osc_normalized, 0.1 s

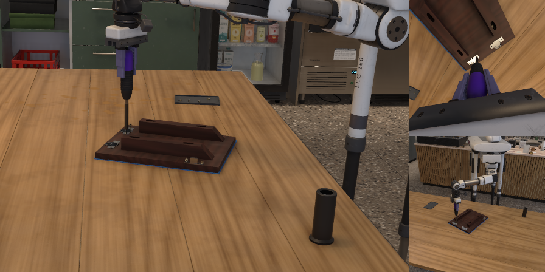R 722 -406 188, -1 0 -100, 92 38 -1, 31. Base. Camera 1482 1165 591, -51 -80 -31, -85 53 5

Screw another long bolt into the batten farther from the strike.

[-0.002, 0.003, 0.036, 0.000, 0.007, -0.010, 0.99, 0.000, 0.000, 0.000]
